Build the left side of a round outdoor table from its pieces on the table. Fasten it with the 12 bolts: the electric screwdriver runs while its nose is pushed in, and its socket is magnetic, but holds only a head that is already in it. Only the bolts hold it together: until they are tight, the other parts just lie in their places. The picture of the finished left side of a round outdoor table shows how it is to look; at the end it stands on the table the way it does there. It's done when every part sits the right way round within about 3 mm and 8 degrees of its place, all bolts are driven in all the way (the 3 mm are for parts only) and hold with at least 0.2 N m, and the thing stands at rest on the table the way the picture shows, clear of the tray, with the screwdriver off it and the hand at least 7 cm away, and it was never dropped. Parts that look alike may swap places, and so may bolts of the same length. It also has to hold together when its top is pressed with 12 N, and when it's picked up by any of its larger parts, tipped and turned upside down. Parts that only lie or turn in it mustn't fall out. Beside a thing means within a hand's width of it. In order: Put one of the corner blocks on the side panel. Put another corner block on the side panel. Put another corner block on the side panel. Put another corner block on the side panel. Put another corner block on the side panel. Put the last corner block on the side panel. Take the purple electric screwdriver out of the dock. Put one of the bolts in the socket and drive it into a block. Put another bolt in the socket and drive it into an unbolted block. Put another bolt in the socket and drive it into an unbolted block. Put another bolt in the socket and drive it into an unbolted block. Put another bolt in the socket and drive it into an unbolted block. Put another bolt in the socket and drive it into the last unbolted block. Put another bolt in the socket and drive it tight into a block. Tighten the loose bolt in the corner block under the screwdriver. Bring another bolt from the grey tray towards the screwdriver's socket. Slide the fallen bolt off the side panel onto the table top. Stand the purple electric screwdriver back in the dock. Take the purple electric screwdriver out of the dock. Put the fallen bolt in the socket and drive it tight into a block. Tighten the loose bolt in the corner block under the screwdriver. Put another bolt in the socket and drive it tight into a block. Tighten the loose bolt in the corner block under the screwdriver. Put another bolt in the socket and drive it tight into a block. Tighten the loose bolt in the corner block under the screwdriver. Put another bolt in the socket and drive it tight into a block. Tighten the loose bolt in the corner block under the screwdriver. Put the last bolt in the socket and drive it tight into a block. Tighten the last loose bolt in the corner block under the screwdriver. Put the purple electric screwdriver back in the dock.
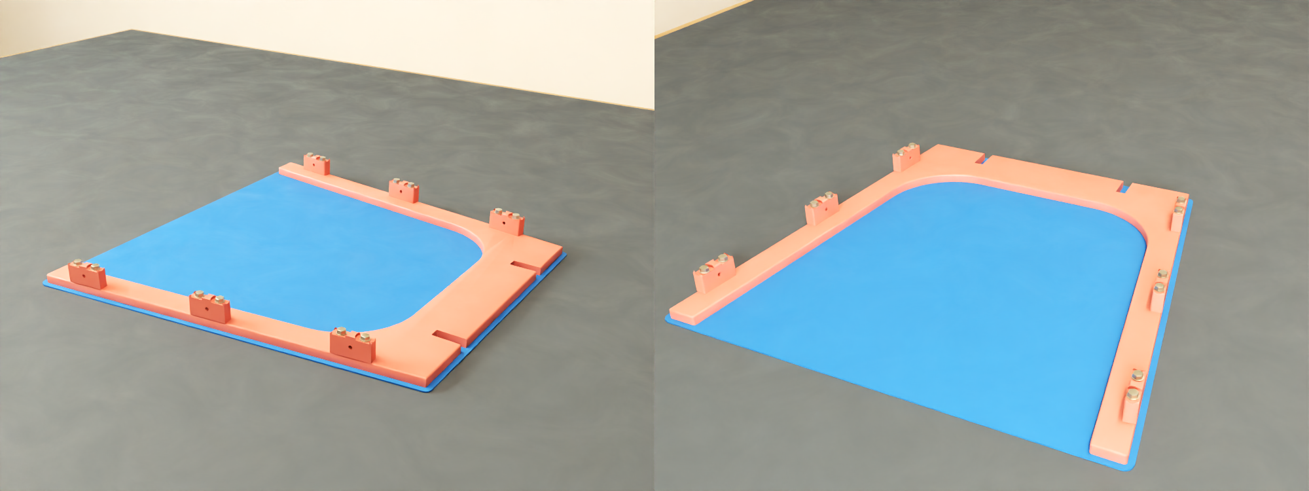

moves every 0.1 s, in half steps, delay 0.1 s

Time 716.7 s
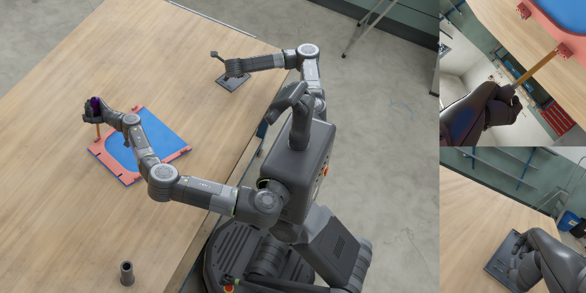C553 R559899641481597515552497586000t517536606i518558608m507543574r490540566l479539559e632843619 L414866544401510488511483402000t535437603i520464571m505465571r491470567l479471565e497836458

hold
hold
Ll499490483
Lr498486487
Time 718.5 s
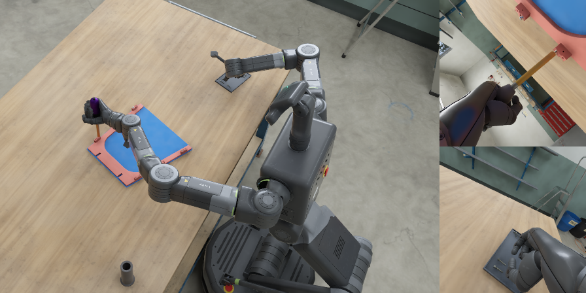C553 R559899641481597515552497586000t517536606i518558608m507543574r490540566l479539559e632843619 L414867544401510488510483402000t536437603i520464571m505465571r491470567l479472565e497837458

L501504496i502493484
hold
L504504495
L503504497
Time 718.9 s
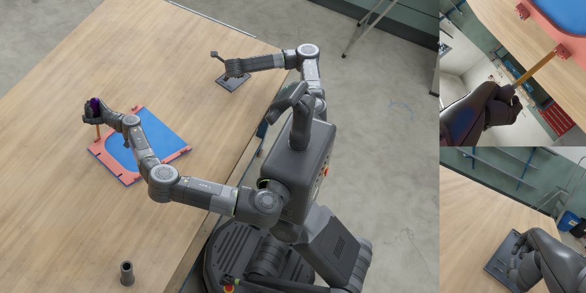C553 R559899641481597515552497586000t517536606i518558608m507543574r490540566l479539559e632843619 L414867544401510488511484402000t536437603i520464571m505466571r491470567l479471565e497837458

hold
L501504498m501490484
L501504498r499486487
L500504500
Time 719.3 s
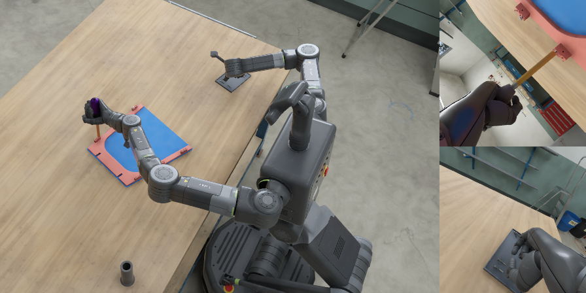C553 R559899641481597515552497586000t517536606i518558608m507543574r490540566l479539559e632843619 L415867544401509488511484402000t536437603i520464571m505466571r491470567l479471565e497838458

hold
L500504497
L500504497m500490484
L498504496
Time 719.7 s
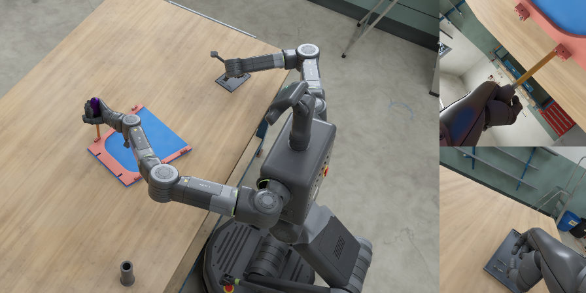C553 R559899641481597515552497586000t517536606i518558608m507543574r490540566l479539559e632843619 L414867544401509488511483402000t536437603i520464571m506466571r491470567l479471565e497838458

hold
Ll499490483
hold
hold
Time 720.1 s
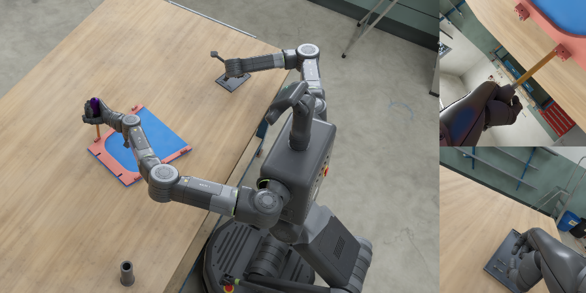C553 R559899641481597515552497586000t517536606i518558608m507543574r490540566l479539559e632843619 L414868544401510488510483402000t536437603i520464571m506466571r491470567l479471565e497838458

hold
L501502496i501493484r498487486
hold
hold
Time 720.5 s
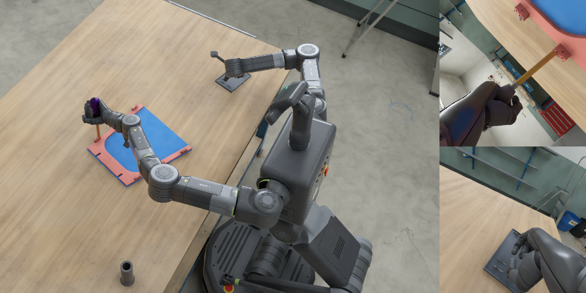C553 R559899641481597515552497586000t517536606i518558608m507543574r490540566l479539559e632843619 L414868544401510488510483402000t536437603i520464571m506466571r491470567l479472565e497838458

hold
hold
hold
hold
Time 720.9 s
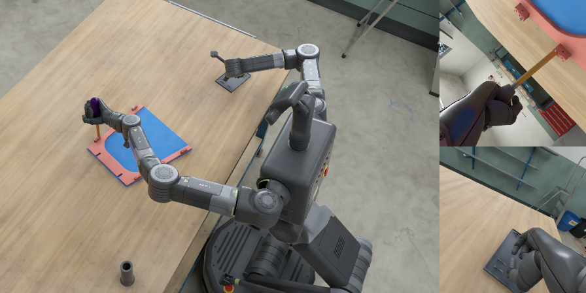C553 R559899641481597515552497586000t517536606i518558608m507543574r490540566l479539559e632843619 L414868544401510488510483402000t536437603i520464571m506466571r491470567l479472565e497838458

hold
hold
hold
Ll500489483
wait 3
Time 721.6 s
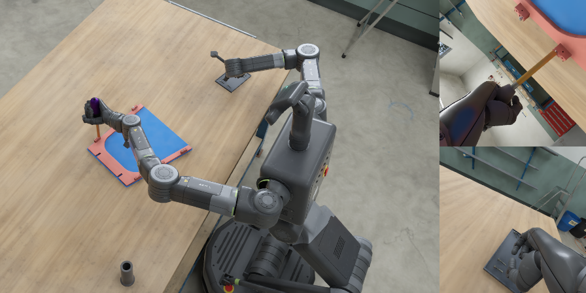C553 R559899641481597515552497586000t517536606i518558608m507543574r490540566l479539559e632843619 L414868544401510488511483402000t536437603i520464571m506466571r491470567l479471565e497838458

hold
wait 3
Lr499486487
L501500496499498502500
L501498496499494502500
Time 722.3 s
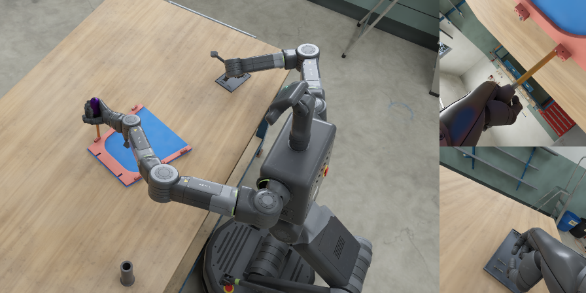C553 R559899641481597515552497586000t517536606i518558608m507543574r490540566l479539559e632843619 L414868544401510488511483402000t536437603i520464571m506466571r491470567l479471565e497838458

L501496496499494502500
L503494497500494500500
L503492497m500490485
L501488498l499489483
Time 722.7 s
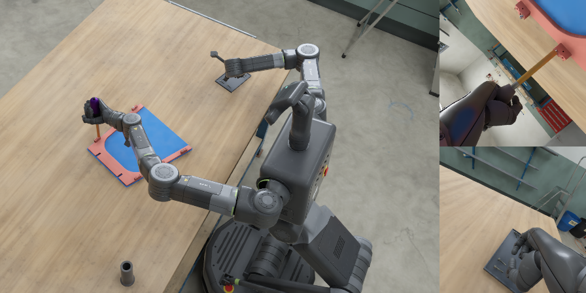C553 R559899641481597515552497586000t517536606i518558608m507543574r490540566l479539559e632843619 L414867544402510484514483402000t536437603i520464571m506466571r491470567l479471565e497837459

L501486498500500500500
L503484497
L503488497
L503494497i502492485
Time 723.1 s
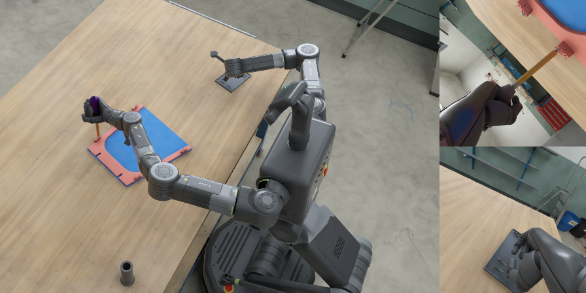C553 R559899641481597515552497586000t517536606i518558608m507543574r490540566l479539559e632843619 L414866544402509483515483403000t536437603i520464571m505465571r491470567l479471565e497836459

Lr498487486
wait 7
Lm500490484
hold
hold
hold
hold
hold
Li501493484
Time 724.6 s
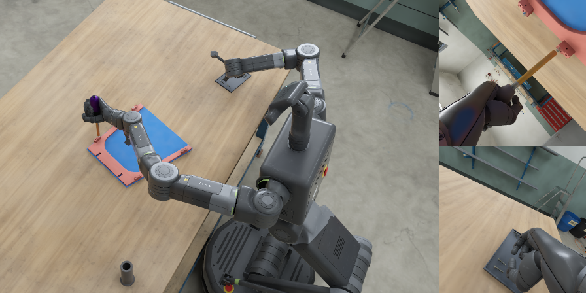C553 R559899641481597515552497586000t517536606i518558608m507543574r490540566l479539559e632843619 L414865544402510483515483403000t536437603i520464571m505466571r491470567l479472565e497836459

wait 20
Li502493484
hold
hold
Ll498490483
hold
hold
hold
Ll499489484
hold
hold
Lm501490484l499489483
hold
hold
hold
Lm500490484l500489483
hold
hold
Li501493484
hold
Ll499490483
Lr498486487
hold
hold
hold
Lm500490484
hold
hold
hold
hold
hold
hold
Lr498487486
hold
Ll499490482
hold
hold
Ll500489483
hold
hold
hold
Lr499486486
hold
hold
hold
hold
hold
hold
hold
hold
hold
Li502493484
hold
hold
hold
Ll499489483
hold
hold
hold
Lr498487487
hold
hold
hold
hold
hold
Li501493484
hold
hold
hold
hold
hold
hold
hold
hold
hold
hold
Ll499489484
hold
hold
hold
hold
Lr498487486
hold
hold
hold
hold
hold
Ll499490483
Li502493484
hold
hold
hold
hold
Lr499486486
Ll500489483
hold
hold
hold
hold
hold
Li501493484
hold
hold
hold
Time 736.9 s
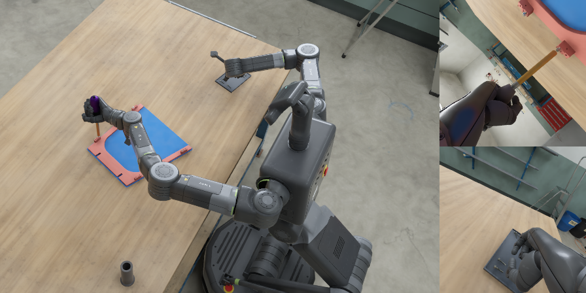C553 R559899641481597515552497586000t517536606i518558608m507543574r490540566l479539559e632843619 L414865544402510483515483403000t536437603i520464571m505466571r491470567l479472565e497836459

hold
hold
hold
hold
Ll499490483
Lr498487487
hold
hold
Lm500490483
hold
hold
hold
hold
hold
hold
hold
hold
Ll499490482
hold
Lm500490484
Li502493484l500489483
hold
hold
Lr498487486
hold
hold
hold
hold
hold
hold
hold
hold
Lm501490484
Li501493484
hold
hold
Lm500490484r499486487
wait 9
Ll499489484
hold
Lr498487486
hold
hold
hold
hold
hold
hold
hold
Lm500490484
hold
hold
R502496501500498500500t500495500i499504499 L503492497
R504492508500492500500t500492502i499507500 L501478496i502493484l499490483
R506488521500484500500 L508464494503500497500
R511486534500474500500t500496500 L527450489508502496500
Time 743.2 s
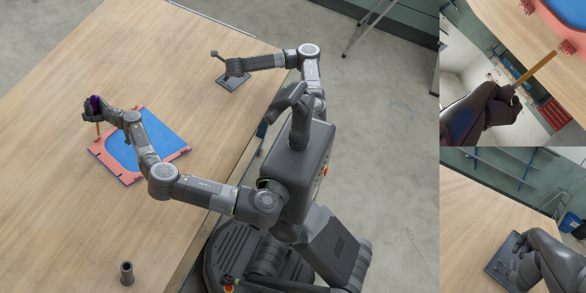C553 R559899642481597514549497587007t517531607i518563608m507543574r490540566l479539559e633842619 L414863544402510484515483403000t536437603i520464571m505466571r491470567l479471565e497836459

R514484550500464500500 L554450482516502493500
R518480564502452501500 L582456472526502490500e488482433
R520476570502446501500 L602464467533504488500
R520472573502444501500 L610472463536504488500
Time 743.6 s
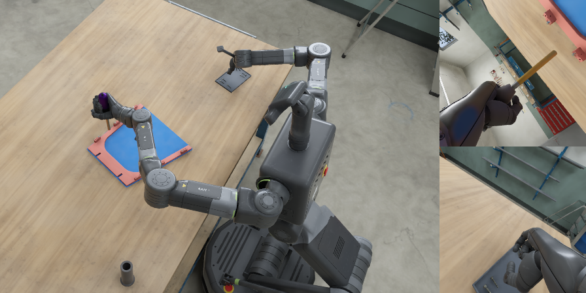C553 R561896653477597508524497597011t517528606i517565608m507543574r490540566l479539559e643839618 L427855540402516487512495401000t536437603i520464571m505466571r491470567l479472565e495831449

R519472572500446500500 L610474463537504486500e497510433
R518476566500450500500 L611476462537504486500
R515478554500458503500 L613476463537502486500
R511482540500468503500 L614476464537502486500l500489483e504520460
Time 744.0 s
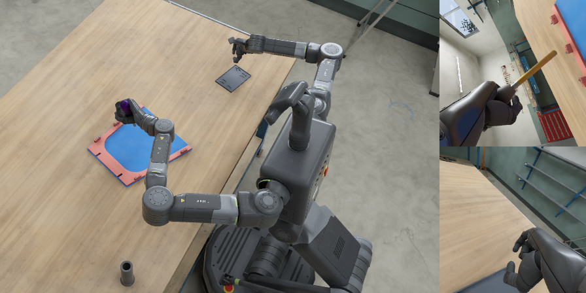C553 R565892666476597499489498599011t517528606i517565608m507543574r490540566l479539559e653836615 L448851534403526496509518402000t536437603i520464571m505466571r491470566l479472565e494833435

R508486528502478501500 L607476466534502487500r498486487
R505490517502488501500 L595476472530504488500
R502494510502492501500 L579482476526502490500e500514490
L559486481522502492500
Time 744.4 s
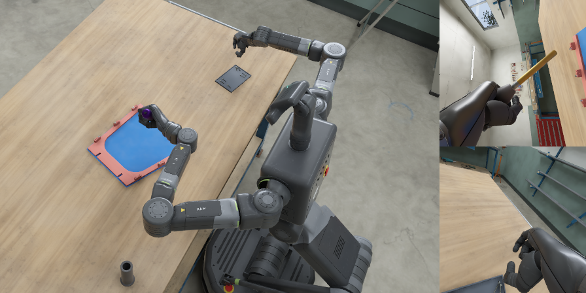C553 R566890672475597496475497597011t517528606i517565608m507543574r490540566l479539559e655834614 L469847529406533506508539408000t536437603i520464571m505466571r491470567l479471565e495837427

R502494501500498500500 L544490484515500494500
L530494488509500495500
L521496494505500497500
L512496494
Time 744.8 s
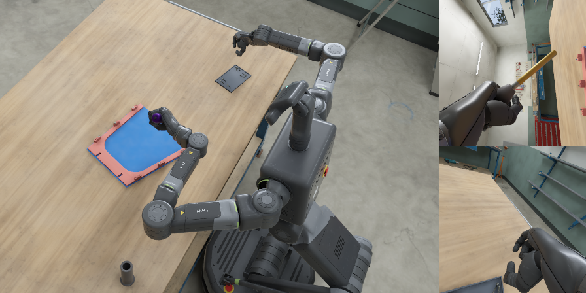C553 R566889672475597496473497596011t517528606i517565608m507543574r490540566l479539559e655835614 L477845526407536509509547412000t536437603i520464571m505466571r491470567l479471565e495839426

Li501493484
L503496497m500490485
hold
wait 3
Ll499490483
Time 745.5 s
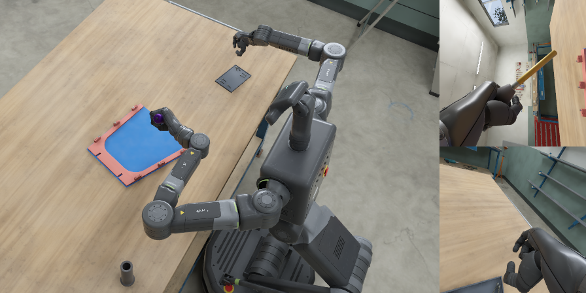C553 R566889672475597496473497596011t517528606i517565608m507543574r490540566l479539559e655835614 L478845526407536510509548413000t536437603i520464571m505465571r491470567l479471565e495840426

hold
L503498497
Lr499487487 B498501500
B488507500
B475516500
B464522500
Lm500490484 B461524500
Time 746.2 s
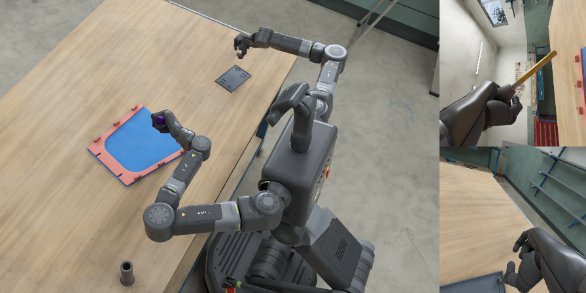C553 R567891670476597495473498596011t517528606i517565608m507543574r490540566l479539559e659835609 L479846524407536509509547412000t536437603i520464571m505465571r491470567l479472565e498840421

B465522501
B476515500
hold
hold
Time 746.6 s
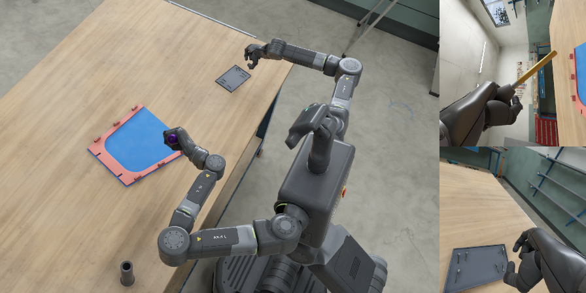C553 R579888651475597496473497596011t517528606i517565608m507543574r490540566l479539559e668835594 L491845505407535510509548413000t536437603i520464571m505465571r491470567l479472565e508840406

Ll500489483
hold
hold
hold
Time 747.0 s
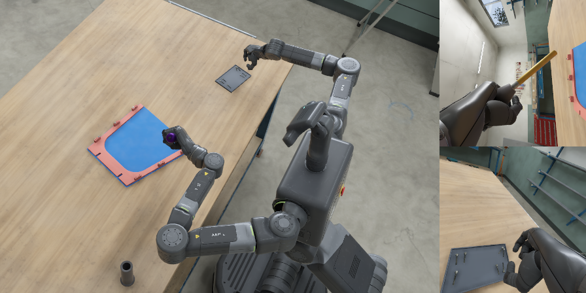C553 R578890653475597495473498596011t517528606i517565608m507543574r490540566l479539559e668835595 L490846508407536509509547412000t536437603i520464571m505465571r491470567l479471565e507840407

hold
hold
L500498500
hold
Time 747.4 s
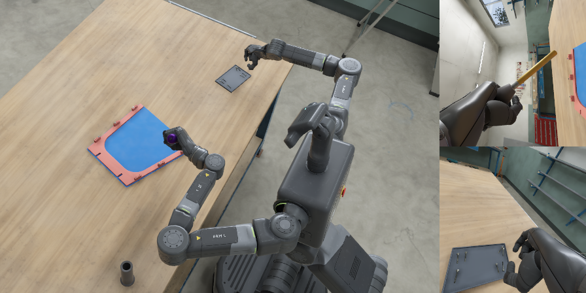C553 R578889652475597496473497596011t517528606i517565608m507543574r490540566l479539559e668835594 L490845506407536510509548413000t536437603i520464571m505465571r491470567l479471565e508840407

hold
Lr498487486
hold
hold
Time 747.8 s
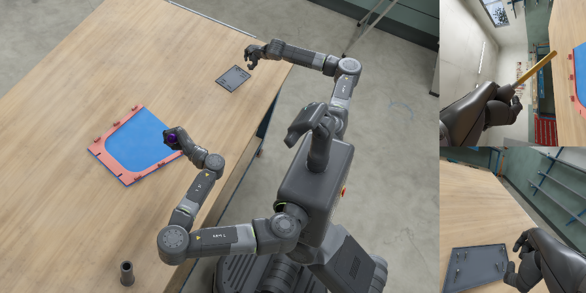C553 R578889652475597496473497596011t517528606i517565608m507543574r490540566l479539559e668835594 L490845506407536510509548413000t536437603i520464571m505465571r491470566l479471565e508840407

Lm501490484
Ll499490483
hold
hold
Lm500490484
hold
hold
hold
hold
Li502493483l500489483
Lr499486487
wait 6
Lr498487487
Ll499489483
Li501493484
hold
hold
hold
hold
hold
Lm500490484
hold
hold
hold
hold
hold
Ll499489484
hold
hold
hold
hold
Li502493484
hold
hold
hold
R500504497
R497516495
R496526492
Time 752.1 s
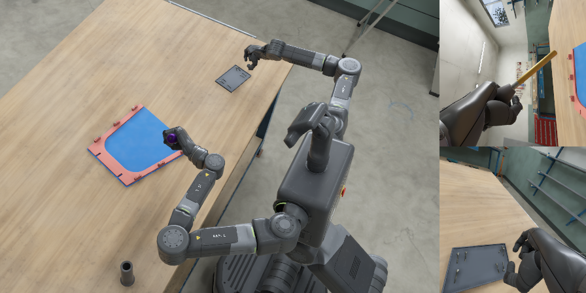C553 R578890652475597496473497596011t517528606i517565608m507543574r490540566l479539559e668835594 L490845506407536510509548413000t536437603i520464571m505465571r491470566l479471565e508840407

R495530491
R495528491
R495528491
R496528492
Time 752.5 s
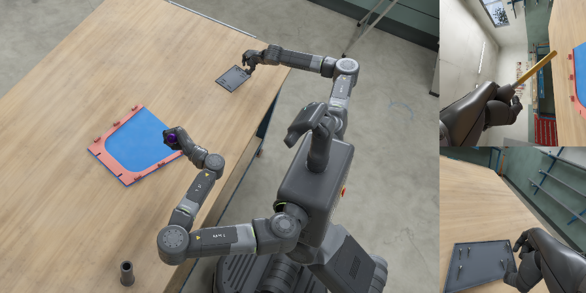C553 R577897651475597496473497596011t517528606i517565608m507543574r490540566l479539559e666836595 L490845506407536510509548413000t536437603i520464571m505465571r491470566l479471565e508840407

R495530491
R494524492
R495516493 Ll499490483
R498506496
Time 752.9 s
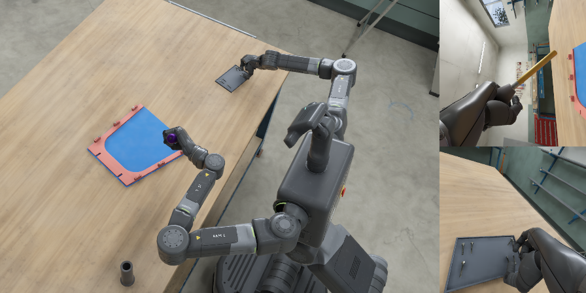C553 R576902650475597496474497596011t517528606i517565608m507543574r490540566l479539559e665837595 L490845506407536510509548413000t536437603i520464571m505465571r491470566l479471565e508840407

R501502496
R501504496
R501506496
R501508498
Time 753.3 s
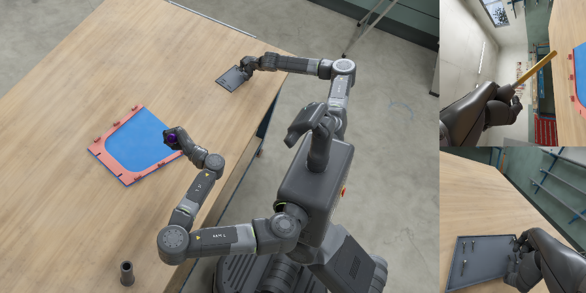C553 R575904649475597496473497596011t517528606i517565608m507543574r490540566l479539559e664837596 L490845506407536510509548413000t536437603i520464571m505465571r491470566l479472565e508840407

R501508498 Li501492484l500489483
R500510497
R500510497
R501510498
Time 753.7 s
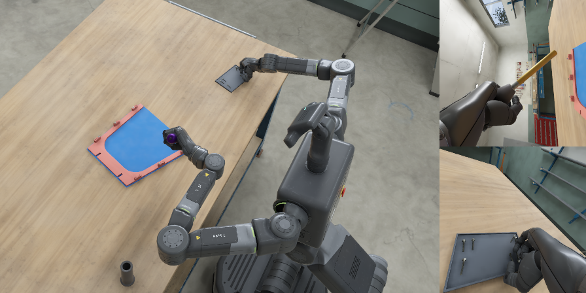C553 R575907649475597496474497596011t517528606i517565608m507543574r490540566l479539559e664838596 L490845506407536510509548413000t536437603i520464571m505465571r491470566l479471565e508840407

R501510498
R501512498 L501498498
R501514498i500499500
R501514498t500501501i500498499
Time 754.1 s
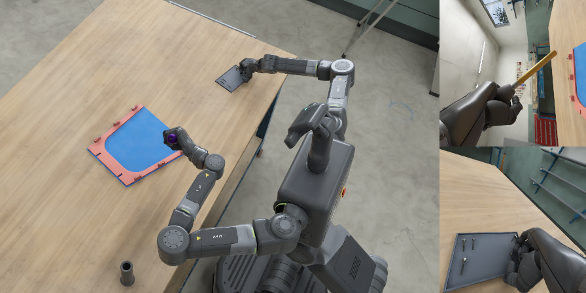C553 R575907650475597496474497596010t518529605i517565608m507543574r490540566l479539559e663838596 L490845506407536510509548413000t536437603i520464571m505465571r491470566l479471565e508840407

Rt500503500i501496498m500500499r500501499l500501499
Rt500505499i501494497m500500497r500500497l501500497
Rt500506499
Ri501496499m500500497r500500497l501500497
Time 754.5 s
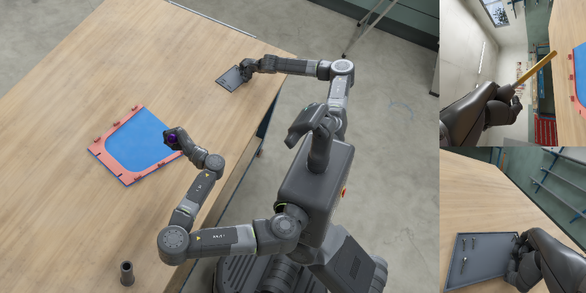C553 R575907649475597495474498596007t518531604i518562606m507543573r490540565l479539558e663838596 L490846506407536510509548413000t536437603i520464571m505465571r491470566l479471565e508840407

Rt500505500i500497500m500500497r500500497l500500497
Rt500504500m500500497
Rt499504500i500497500m500500497r500500497l500500498
Rm500500497r500501497l500501498
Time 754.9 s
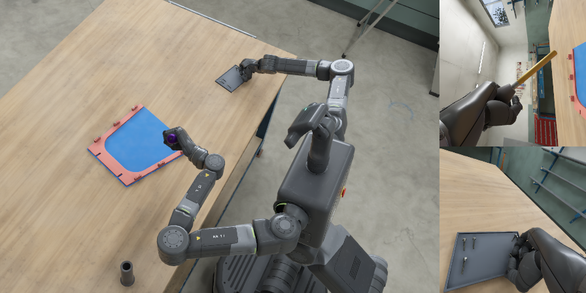C553 R575908649475597495474498596000t519535604i519557606m507543568r490540561l479539554e663838596 L490846506407536510509548413000t536437603i520464571m505465571r491470566l479471565e508840407

Rt499504500i500497499m500500497
Rt499504500i500497500m500500497r500501498l500501498
Rt499505500m500501498r500501498
Ri500497499m500501498l500501499
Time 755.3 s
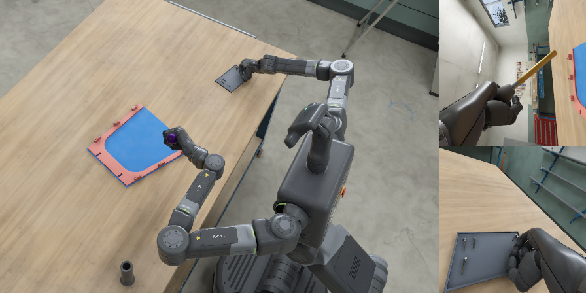C553 R575908649475597495474498596000t519537604i519554606m507543565r490541558l479540552e663838596 L490845506407536510509548413000t536437603i520464571m505465571r491470566l479471565e508840407

Ri500497499r500501499
Rt498498502i499504502m499499511r500499509l500499508 Ll499490483
R500498500500500500500t498498503i499505503m499499511
Rt498497503
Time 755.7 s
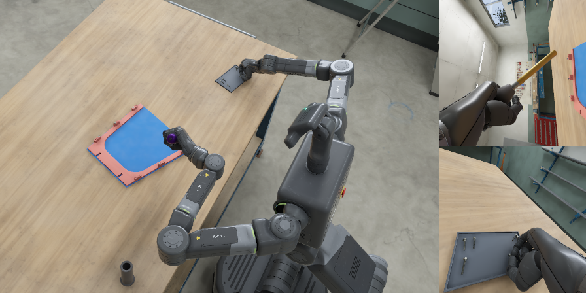C553 R575908649475597495474498596000t519539605i519554607m506543568r490540561l479540555e663838596 L490845506407536510509548413000t536437603i520464571m505465571r491470566l479471565e508840407

Rm500500502r500500502l500500502
Rm500501501r500500501 Li502492485
Rt499498502 Lr498486487
Ri500499500
hold
R505506497t499495501i500501499
R507516498501500498500
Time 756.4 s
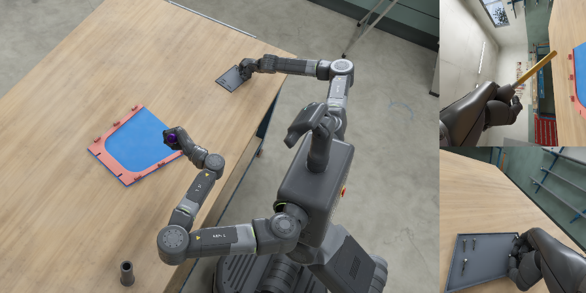C553 R575907650474597495474498596000t518537607i518557609m506544574r490540566l478539559e663838596 L490845506407536510509548413000t536437603i520464571m505465571r491470567l479472565e508840407

R508520496t499494502
Rt498494502
Rt499498501i500499500
Rt499502499i501496498m500500498r500500498l501500499 Ll500489483
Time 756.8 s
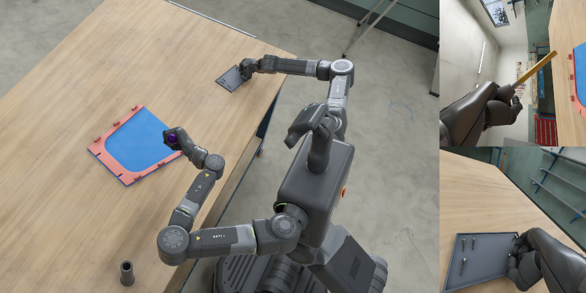C553 R575908650474597496474497596000t519537605i518559607m506544574r490540566l478539559e663838596 L490845506407536510509548413000t536437603i520464571m505465571r491470567l479472565e508840407

Rt499506497i501492496m500500497r500500497l501500497
Rt500508496i502491495m500500497
Rt500510496i502491496m500500497r500500497
Rt500507498i501494498m500500497r500500497l500500498
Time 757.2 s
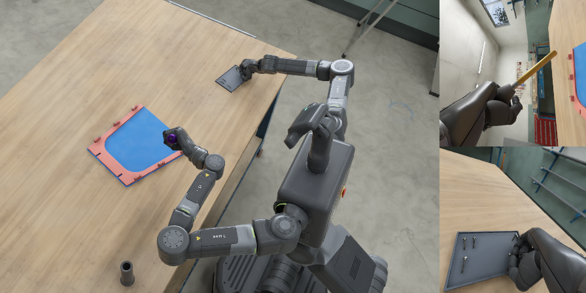C553 R575908649475597495474498596000t519539603i519554605m506544572r490540564l479539557e663839596 L490846506407536510509548413000t536437603i520464571m505465571r491470567l479471565e508840407

Rt500511495i501491495m500500497l500500498
Rt500513493i500488492m500500497r500500497l500501498
Rt501516492i503486492m500500497r500500497l500501498
Rm500500497l500501498 Li501493484
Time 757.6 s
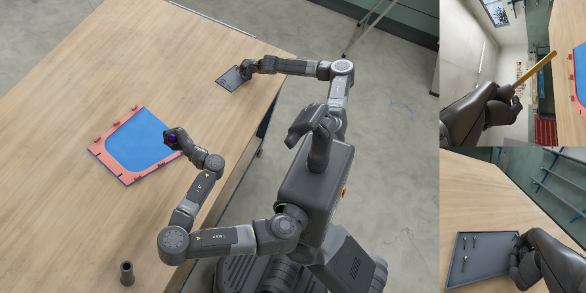C553 R575908649475597495474498596000t519540604i519553606m506544568r490540561l479540555e663839596 L490845506407536510509548413000t536437603i520464571m505465571r491470567l479471565e508840407

Rt501516491m500500497r500501497l500501498 Lr499486487
Ri503487491m500500497l500501498
Rm500501498
Rm500501498r500501499l500501499 Ll499489484
